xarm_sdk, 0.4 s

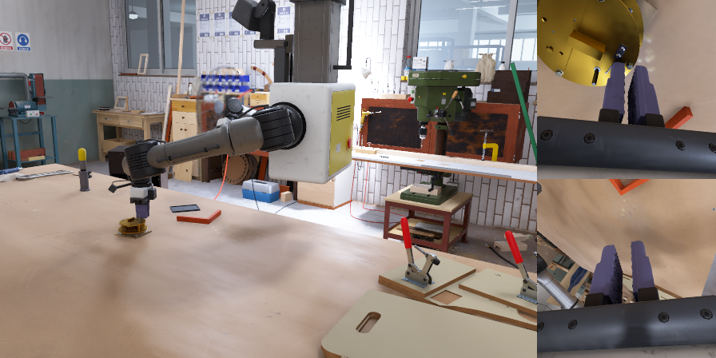R 489 -324 265, -7 59 -80, -34 -77 -54, 14. L 604 70 63, 0 0 -100, 32 -95 0, 9. Base. Camera -440 1363 557, 39 -90 -22, -92 -40 1
right.set_servo_cartesian([489.4, -323.9, 265.3, -146.0, 15.1, -14.1])
right.set_gripper_position(122)
left.set_servo_cartesian([604.3, 70.5, 62.9, -179.8, -0.3, 18.5])
left.set_gripper_position(77)
base.move(0.0, 0.0, 0.0)

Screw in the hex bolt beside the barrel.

right.set_servo_cartesian([489.2, -323.6, 265.6, -146.0, 15.1, -14.1])
left.set_servo_cartesian([612.4, 61.1, 63.1, -179.9, -0.1, 68.4])
left.set_gripper_position(84)
